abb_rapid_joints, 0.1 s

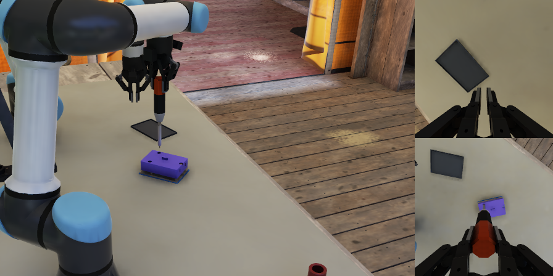R joints 41 12 87 99 90 11, 404 62 281, 0 0 -100, 51 -86 0, 32. L joints -10 -14 135 122 90 60, 412 343 130, 1 -1 -100, -94 34 -1, 10. Camera -117 -1371 876, 39 80 -45, 91 -41 4
T_ROB_R: MoveAbsJ [41.3,11.9,86.5,98.6,89.9,10.5], vmax, fine, tool0;
T_ROB_R: g_MoveTo 32.5;
T_ROB_L: MoveAbsJ [-9.7,-13.7,135.4,121.8,89.7,60.3], vmax, fine, tool0;
T_ROB_L: g_MoveTo 10.0;

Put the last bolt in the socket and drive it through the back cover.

T_ROB_R: MoveAbsJ [41.3,11.9,86.4,98.4,89.9,10.5], vmax, fine, tool0;
T_ROB_R: g_MoveTo 22.7;
T_ROB_L: g_MoveTo 10.6;
